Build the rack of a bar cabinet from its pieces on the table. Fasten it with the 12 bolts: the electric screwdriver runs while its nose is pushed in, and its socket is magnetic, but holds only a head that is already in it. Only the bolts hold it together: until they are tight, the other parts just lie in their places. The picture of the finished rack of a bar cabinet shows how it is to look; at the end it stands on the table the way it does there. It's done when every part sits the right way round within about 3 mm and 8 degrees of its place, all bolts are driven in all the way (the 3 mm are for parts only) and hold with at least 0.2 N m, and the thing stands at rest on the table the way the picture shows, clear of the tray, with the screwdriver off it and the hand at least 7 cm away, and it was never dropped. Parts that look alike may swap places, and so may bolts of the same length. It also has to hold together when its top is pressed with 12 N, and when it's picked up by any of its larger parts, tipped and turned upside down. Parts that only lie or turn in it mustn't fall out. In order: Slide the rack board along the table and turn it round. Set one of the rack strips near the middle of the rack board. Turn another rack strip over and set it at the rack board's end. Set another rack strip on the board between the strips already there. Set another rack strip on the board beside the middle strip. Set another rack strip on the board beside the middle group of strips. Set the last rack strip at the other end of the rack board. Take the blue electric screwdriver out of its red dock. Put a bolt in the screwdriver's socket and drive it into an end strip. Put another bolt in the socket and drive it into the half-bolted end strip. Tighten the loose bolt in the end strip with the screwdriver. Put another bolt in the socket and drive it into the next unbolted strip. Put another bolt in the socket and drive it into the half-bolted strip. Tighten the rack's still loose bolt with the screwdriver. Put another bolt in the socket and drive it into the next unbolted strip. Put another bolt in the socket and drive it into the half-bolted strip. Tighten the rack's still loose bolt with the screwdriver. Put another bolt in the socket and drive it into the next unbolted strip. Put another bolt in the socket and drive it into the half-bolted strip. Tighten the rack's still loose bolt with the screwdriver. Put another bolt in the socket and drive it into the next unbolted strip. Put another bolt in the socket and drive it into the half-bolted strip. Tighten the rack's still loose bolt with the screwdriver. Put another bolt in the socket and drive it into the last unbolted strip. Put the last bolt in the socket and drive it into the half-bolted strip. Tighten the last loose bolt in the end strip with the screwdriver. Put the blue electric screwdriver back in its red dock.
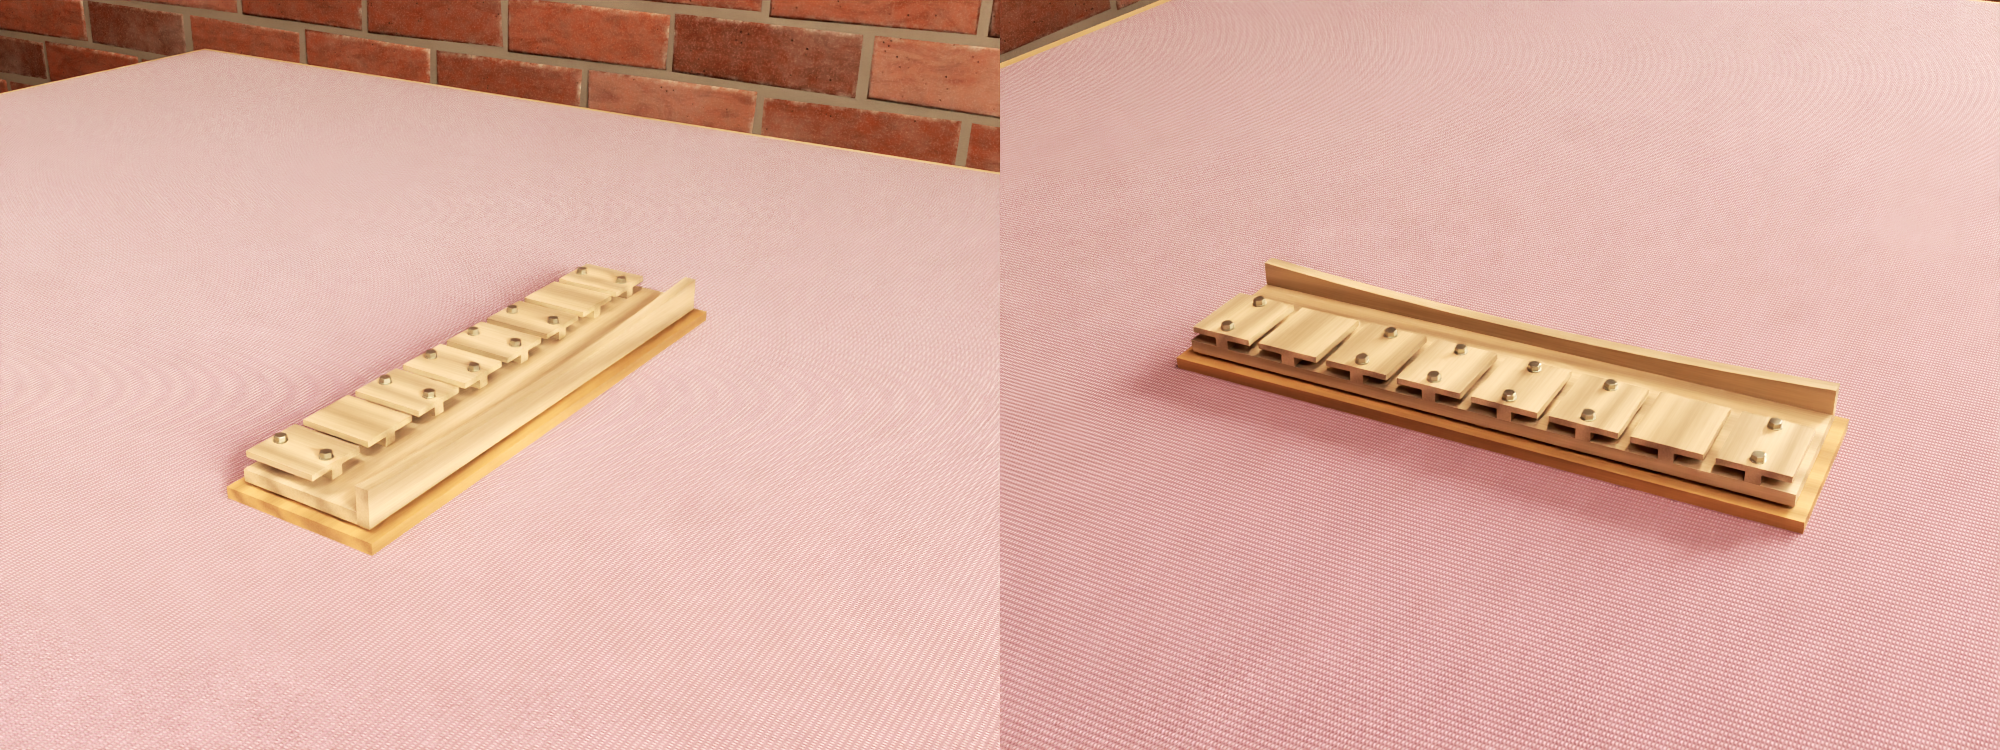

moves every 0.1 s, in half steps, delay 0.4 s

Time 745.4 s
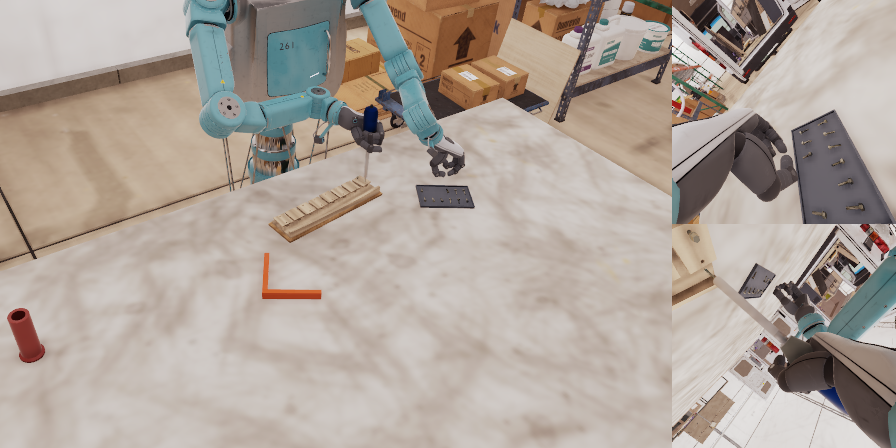C540 R541719592527504404596502527000t537564603i519534573m506533572e447702592 L593753612499600500408499462000t518464606i519442608m506456574e564707675

hold
hold
hold
hold
hold
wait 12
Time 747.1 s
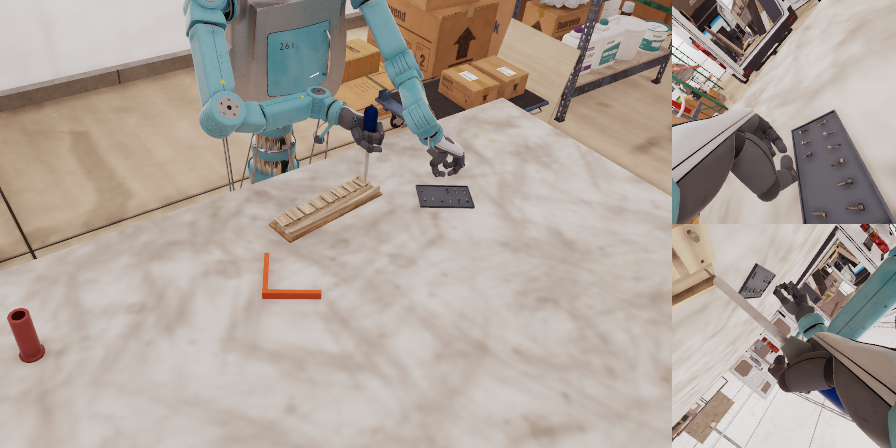C540 R541719592527504404596502527000t537564603i519534573m505533572e447702592 L593753612499600500408499462000t518464606i519442608m506456574e564707675

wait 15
Ri502513482
hold
hold
hold
hold
hold
hold
hold
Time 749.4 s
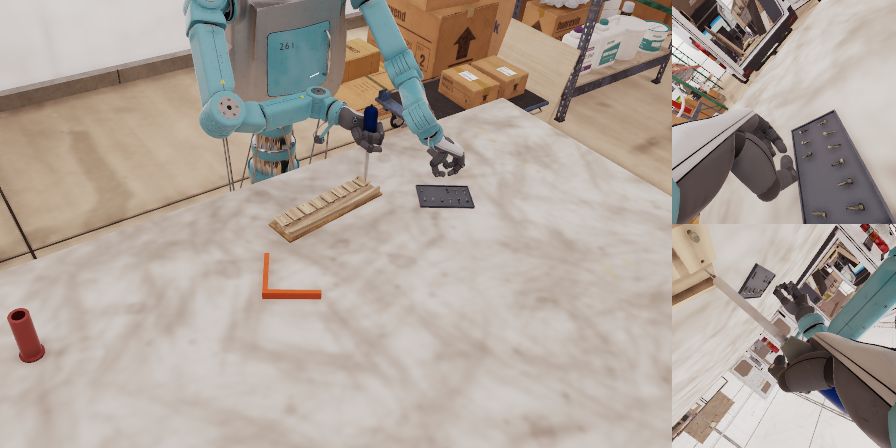C540 R541719592527504404596502527000t537564603i519534573m505533572e447702592 L593753612499600500408499462000t518464606i519442608m506456574e564707675

hold
hold
hold
hold
hold
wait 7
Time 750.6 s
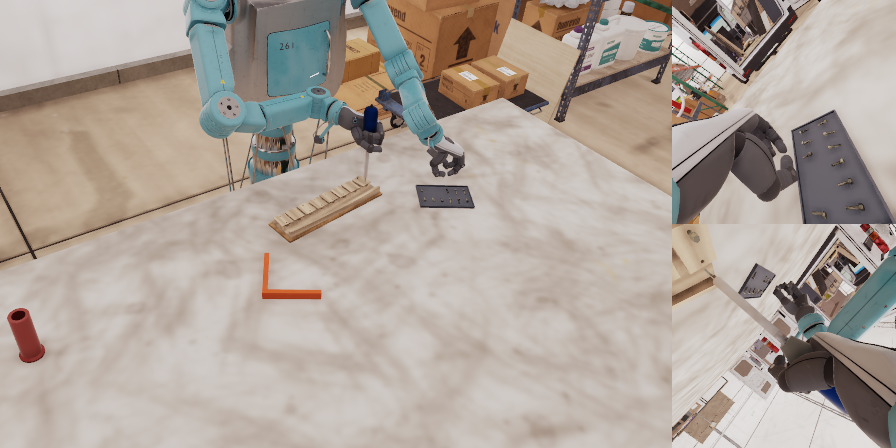C540 R541719592527504404596502527000t537564603i519534573m505533572e447702592 L593753612499600500408499462000t518464606i519442608m506456574e564707675

hold
hold
hold
Ri503513482
hold
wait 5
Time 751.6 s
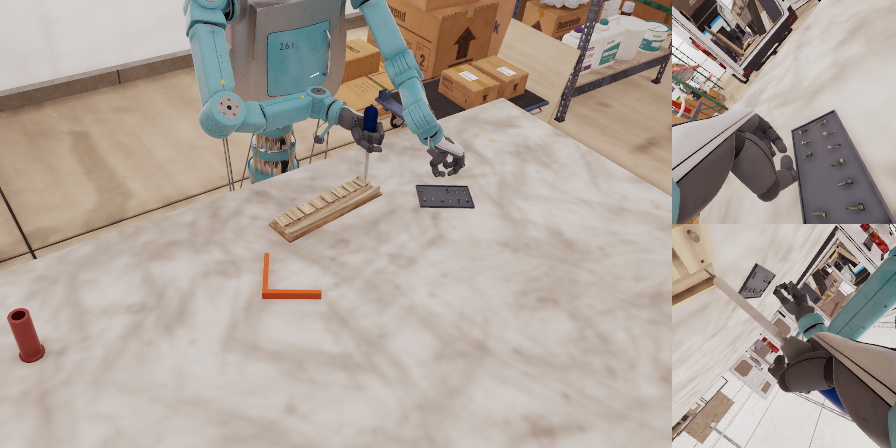C540 R541719592527504404596502527000t537564603i519534573m505533572e447702592 L593753612499600500408499462000t518464606i519442608m506456574e564707675

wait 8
R499502502
R498506503
R498506503
R500504500
R500504500
hold
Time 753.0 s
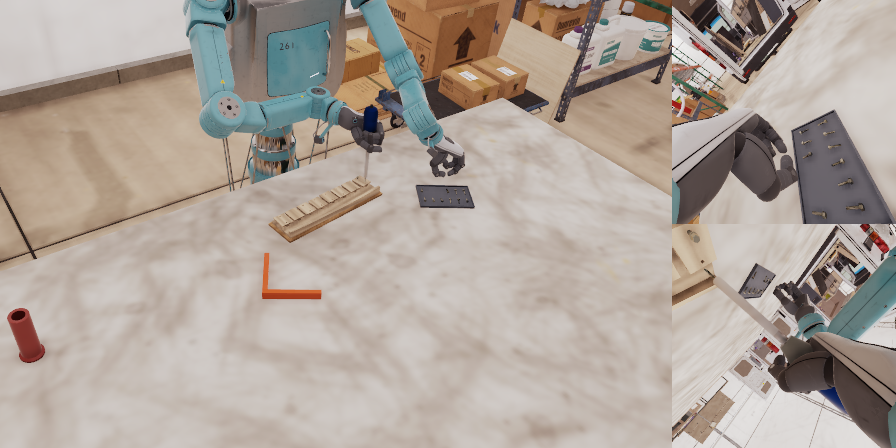C540 R541719592527504404596502527000t537564603i519534573m505533572e447702592 L593753612499600500408499462000t518464606i519442608m506456574e564707675

hold
R499500502
R499502502
hold
R500502500
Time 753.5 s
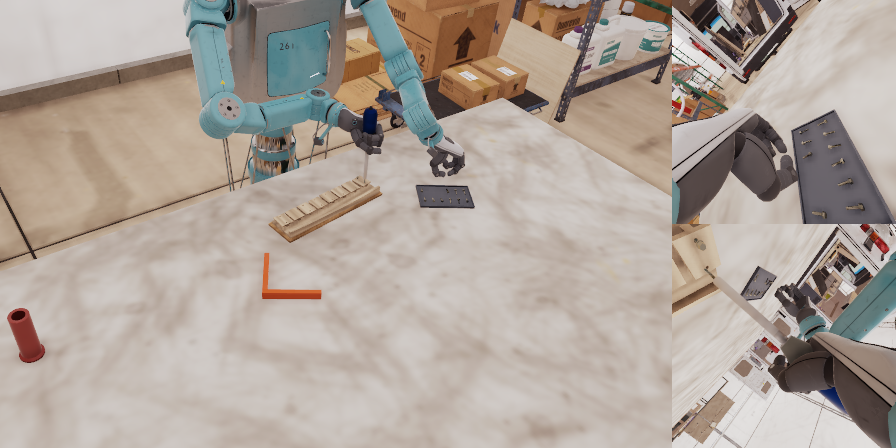C540 R541720593527504404596502527000t537564603i519534573m505533572e447702593 L593753612499600500408499462000t518464606i519442608m506456574e564707675

hold
hold
hold
hold
Rm500510483
